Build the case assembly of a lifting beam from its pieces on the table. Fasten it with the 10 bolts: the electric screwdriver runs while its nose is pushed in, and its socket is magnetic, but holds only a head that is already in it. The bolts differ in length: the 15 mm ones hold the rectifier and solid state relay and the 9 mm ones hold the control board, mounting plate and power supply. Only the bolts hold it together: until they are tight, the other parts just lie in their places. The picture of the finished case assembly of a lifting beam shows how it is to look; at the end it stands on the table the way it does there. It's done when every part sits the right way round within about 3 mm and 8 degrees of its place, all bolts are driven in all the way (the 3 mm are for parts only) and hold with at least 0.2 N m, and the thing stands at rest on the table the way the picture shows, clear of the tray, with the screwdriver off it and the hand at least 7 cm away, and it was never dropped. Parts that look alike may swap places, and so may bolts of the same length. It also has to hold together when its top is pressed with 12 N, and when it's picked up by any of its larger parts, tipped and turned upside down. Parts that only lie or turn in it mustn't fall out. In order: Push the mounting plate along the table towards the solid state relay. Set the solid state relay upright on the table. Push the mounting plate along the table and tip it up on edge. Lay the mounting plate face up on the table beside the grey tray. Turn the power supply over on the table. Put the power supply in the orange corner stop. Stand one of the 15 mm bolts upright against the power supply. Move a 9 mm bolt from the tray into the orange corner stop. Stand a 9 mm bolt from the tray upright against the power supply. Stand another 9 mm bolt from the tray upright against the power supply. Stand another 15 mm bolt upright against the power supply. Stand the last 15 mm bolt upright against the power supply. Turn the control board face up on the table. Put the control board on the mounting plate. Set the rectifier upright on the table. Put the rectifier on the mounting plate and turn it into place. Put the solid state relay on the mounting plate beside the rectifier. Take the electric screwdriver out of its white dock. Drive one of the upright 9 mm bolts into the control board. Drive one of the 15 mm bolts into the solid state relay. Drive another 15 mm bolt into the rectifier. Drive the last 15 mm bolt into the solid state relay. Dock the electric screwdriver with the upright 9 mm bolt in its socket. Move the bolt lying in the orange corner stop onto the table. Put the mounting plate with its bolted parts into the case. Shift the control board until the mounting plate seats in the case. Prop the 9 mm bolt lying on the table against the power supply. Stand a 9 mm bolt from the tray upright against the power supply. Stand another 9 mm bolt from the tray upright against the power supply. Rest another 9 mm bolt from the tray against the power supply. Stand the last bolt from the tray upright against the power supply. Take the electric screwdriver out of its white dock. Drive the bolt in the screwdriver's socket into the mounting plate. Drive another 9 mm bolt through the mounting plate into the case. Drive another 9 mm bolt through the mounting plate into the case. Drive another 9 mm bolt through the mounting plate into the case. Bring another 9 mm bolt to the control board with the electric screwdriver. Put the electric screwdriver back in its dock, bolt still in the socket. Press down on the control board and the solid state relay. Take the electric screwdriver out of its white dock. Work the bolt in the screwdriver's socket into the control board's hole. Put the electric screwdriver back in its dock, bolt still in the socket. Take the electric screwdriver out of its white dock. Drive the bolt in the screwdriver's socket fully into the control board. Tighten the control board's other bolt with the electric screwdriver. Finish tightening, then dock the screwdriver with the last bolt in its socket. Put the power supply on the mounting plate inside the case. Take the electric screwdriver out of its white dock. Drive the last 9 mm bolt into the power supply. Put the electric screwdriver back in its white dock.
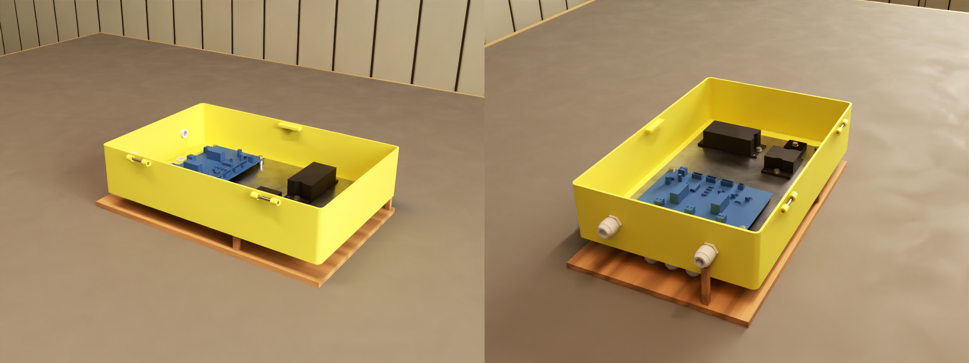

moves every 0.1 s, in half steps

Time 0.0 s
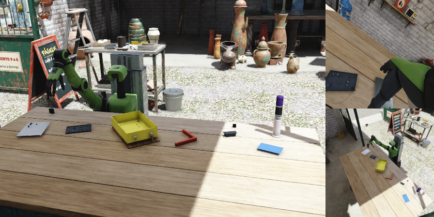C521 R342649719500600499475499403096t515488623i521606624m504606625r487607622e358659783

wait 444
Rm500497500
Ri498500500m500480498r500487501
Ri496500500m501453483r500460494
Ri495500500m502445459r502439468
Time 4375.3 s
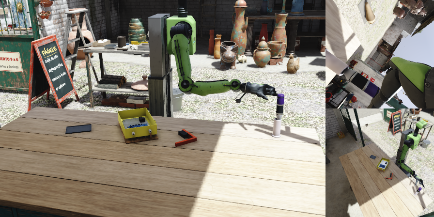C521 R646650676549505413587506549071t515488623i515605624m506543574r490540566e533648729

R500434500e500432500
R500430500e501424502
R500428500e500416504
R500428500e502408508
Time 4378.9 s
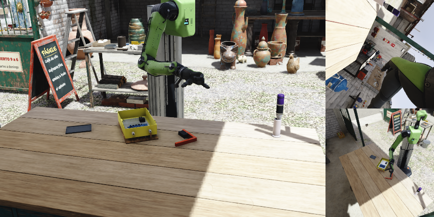C521 R538618628490505401599507490071t515488623i515605624m506543574r490540566e474615737

R530500508497498499500
hold
R502500504
R499500503
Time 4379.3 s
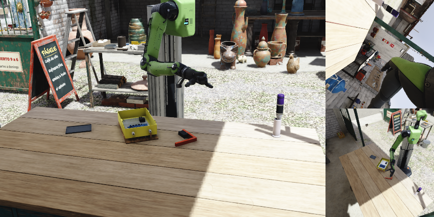C521 R540618629490504401599506491071t515488623i515605624m506543574r490540566e477616737

hold
hold
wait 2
R500498500
R500494500
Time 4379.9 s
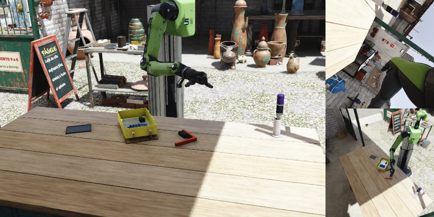C521 R540618629491504401599506491071t515488623i515605624m506543574r490540566e477616737

R500492500
hold
hold
hold
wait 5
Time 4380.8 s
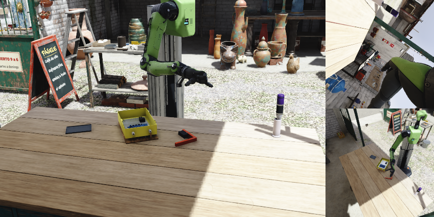C521 R540617629490504401599506491071t515488623i515605624m506543574r490540566e477616737

hold
hold
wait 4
R499506503502500499500t500505501i500495501
R488520508509502496500t500511501i500489501
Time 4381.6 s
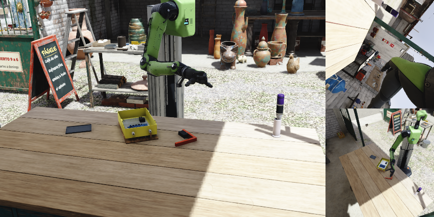C521 R540617629490505401599506491069t515489623i515604624m506543574r490540566e477616737

R475538516517502490500t500513501i500488501
R462552522523504487500t500513500i500487500
R454562529527506483500t499512500i499487500
R447568534531508481500t499512500i499487500
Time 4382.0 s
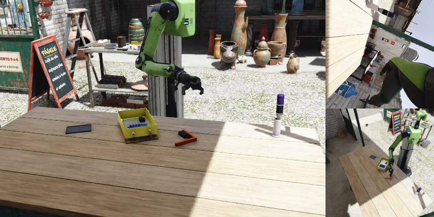C521 R532630635488524404599497487041t515508624i515584625m506543574r490540566e470615740

R445568539533510480500t500513500i500487500
R446566541533510480500t500511500i500488500
R446562541531512481500t500509500i500488500
R447560543531514481500t500509500i500488500
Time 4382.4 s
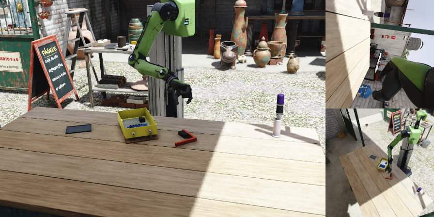C521 R520644643486547413597488478021t515521625i515570625m506543574r490540566e459613745

R448558544531514481500t500509500i501488500
R447554547531516481500t500510500i501489500
R448550549531516481500t500511500i500495500
R448546549531518481500t500502499i500497499
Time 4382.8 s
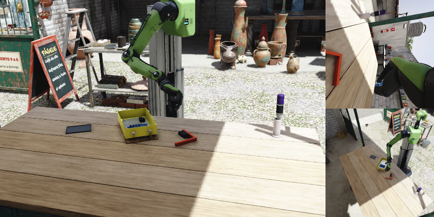C521 R509656653485567427591481464003t515533625i516558626m506543574r490540566e449608749

R448544549530520484500t501513496i502485495m500500498r500500498
R449542551530520484500t503524490i505474488m500500497r500500497
R449540551528520485500t505535482i507467480m500500497r500500497
R447536552528522485500t504529485i506473483m500500497r500500497
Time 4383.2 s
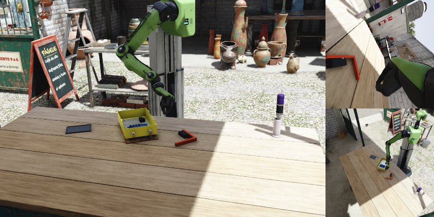C521 R498666664484582445583480447000t514540622i518548622m506543571r490540563e441602752

R450532553528524485500t504527487i505476485m500500497r500500497
R452530554527524483500t505524489i505479487m500500497r500500497
R453528555525524484500t502495503i498509503m501500500r500500499
R453524555526526485500t502496502m500500505r500500505
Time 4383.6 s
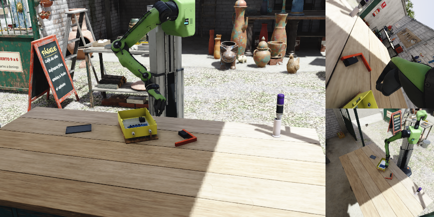C521 R488672676487593465570484431000t514539623i517551624m507543569r490540561e433595754

R452522554525526488500t501497502
R452520554525528488500m500500503
R455518554523528487500m500500501e477462508
R457516554523528487500
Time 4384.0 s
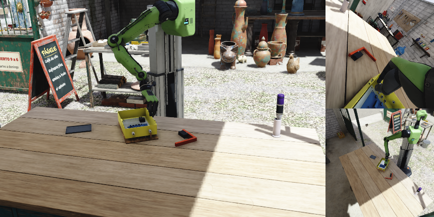C521 R479676687491598484554491416000t515537624i516557625m506543574r490540566e428587755

R457514554522530490500
R461512549520528491500
R465508543518526491500
R471506536515522495500
